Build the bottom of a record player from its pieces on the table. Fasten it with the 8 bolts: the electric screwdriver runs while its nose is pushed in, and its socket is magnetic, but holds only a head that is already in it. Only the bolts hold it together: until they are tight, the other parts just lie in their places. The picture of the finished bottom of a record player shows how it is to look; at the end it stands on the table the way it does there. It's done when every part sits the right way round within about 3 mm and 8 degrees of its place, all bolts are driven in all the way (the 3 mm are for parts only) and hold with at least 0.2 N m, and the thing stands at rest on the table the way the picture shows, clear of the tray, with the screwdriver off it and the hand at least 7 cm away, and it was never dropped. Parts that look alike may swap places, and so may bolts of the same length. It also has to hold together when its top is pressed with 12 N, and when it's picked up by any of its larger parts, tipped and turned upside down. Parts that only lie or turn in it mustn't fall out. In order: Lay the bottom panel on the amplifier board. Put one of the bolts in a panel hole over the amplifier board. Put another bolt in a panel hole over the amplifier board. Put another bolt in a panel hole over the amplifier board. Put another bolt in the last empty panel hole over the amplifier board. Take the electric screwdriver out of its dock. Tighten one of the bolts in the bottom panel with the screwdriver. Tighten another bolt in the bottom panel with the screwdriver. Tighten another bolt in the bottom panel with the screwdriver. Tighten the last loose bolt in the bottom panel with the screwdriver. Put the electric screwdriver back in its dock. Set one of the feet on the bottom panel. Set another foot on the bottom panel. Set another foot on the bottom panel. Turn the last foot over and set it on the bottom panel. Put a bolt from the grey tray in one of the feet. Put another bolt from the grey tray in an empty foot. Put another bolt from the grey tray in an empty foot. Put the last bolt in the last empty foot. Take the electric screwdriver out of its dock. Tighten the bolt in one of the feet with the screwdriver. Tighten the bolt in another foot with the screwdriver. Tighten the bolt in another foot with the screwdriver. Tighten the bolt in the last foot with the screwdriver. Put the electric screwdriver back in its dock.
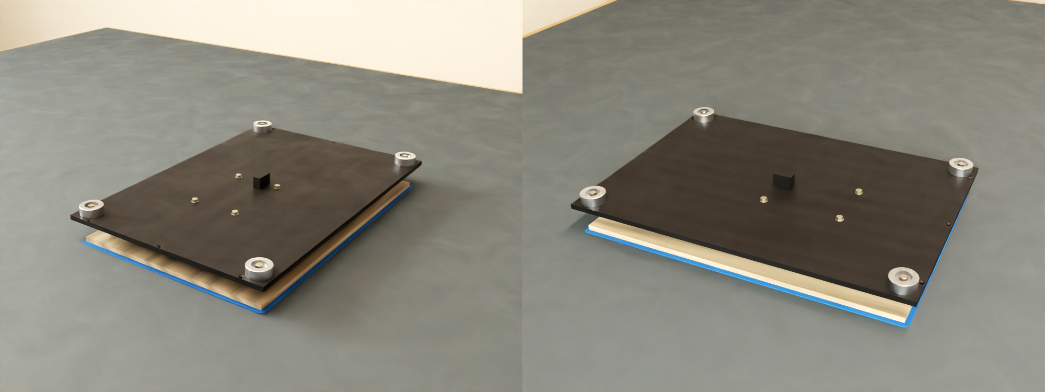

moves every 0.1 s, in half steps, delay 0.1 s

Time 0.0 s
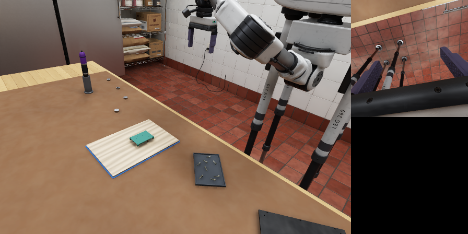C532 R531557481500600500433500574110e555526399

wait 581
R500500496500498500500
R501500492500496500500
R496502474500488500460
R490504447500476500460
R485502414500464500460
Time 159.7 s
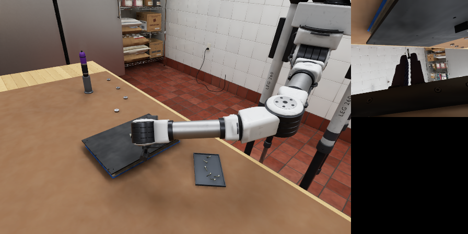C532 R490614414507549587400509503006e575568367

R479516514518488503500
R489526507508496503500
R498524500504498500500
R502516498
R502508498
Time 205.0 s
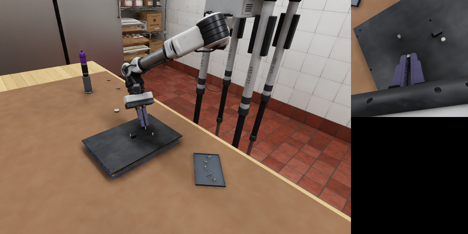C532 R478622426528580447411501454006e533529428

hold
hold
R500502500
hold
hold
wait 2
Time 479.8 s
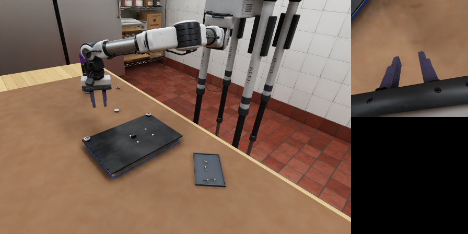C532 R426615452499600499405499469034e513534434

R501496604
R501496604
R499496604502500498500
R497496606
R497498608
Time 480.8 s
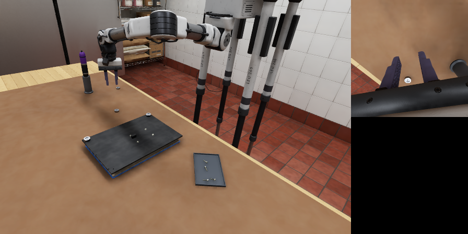C532 R425613507500600500405500469034e491530451

R502510600
R499524586
R496542570
R496556546
R498562524500500500500
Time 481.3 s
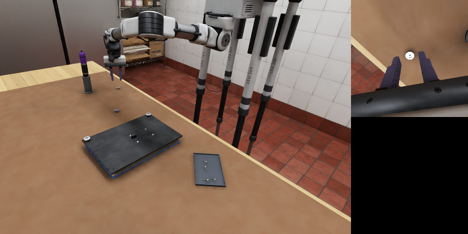C532 R425617529500600499405500469034e479534464

R499550510
R500530504
R500512502
hold
hold
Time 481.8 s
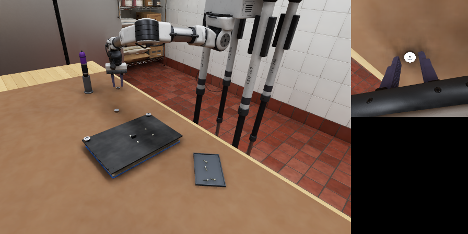C532 R424629534500600499405500469034e476540467

R500500500
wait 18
R498504502
R498508502
R498514502
R500516500
R500512500
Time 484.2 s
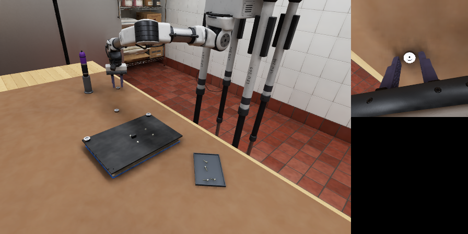C532 R424631535500600499405500469034e476541468

R500506500
hold
R500500500502500500483
hold
hold
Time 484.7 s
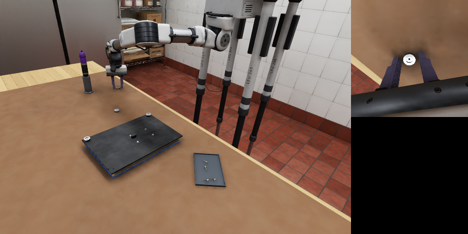C532 R424632535500600500405500469034e476542468

hold
hold
hold
hold
R500496500500500500493
R500490498
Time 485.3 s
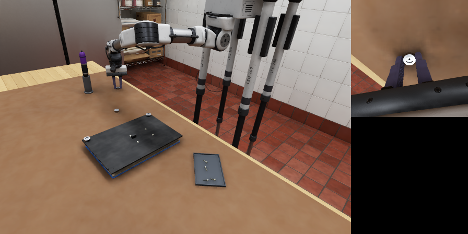C532 R424632535500600500405500469022e476542468

R500486498
R500488500
R500492502
hold
R500498500
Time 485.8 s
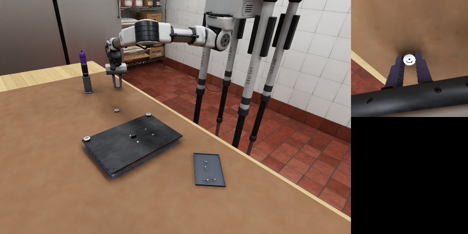C532 R424630535500600500405500469022e476540467

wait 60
R500496498
R500490494
R502474480
R503454458
R507442434
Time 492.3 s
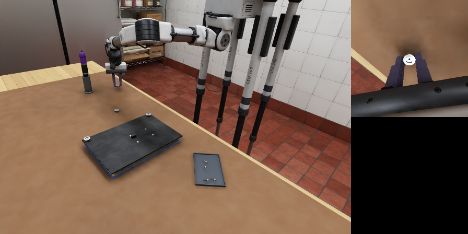C532 R424627533500600500405500469022e477539466

R511442415
R514456405
R512478403
R516496405
R522502405
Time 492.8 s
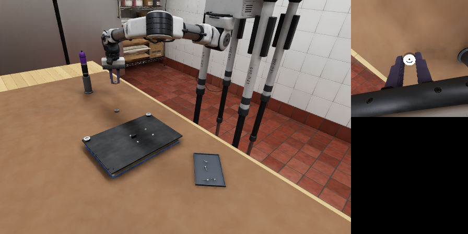C532 R427615512500600501405500469022e490531452

R528502408
R525498412
R527498414
R533500414
R539500413
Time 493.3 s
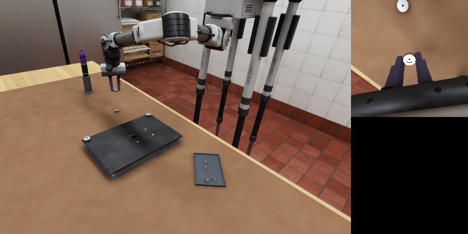C532 R434615488500600501405500469022e505530439

R543500415
R547498418
R551498420
R555498422e574484476
R560498425
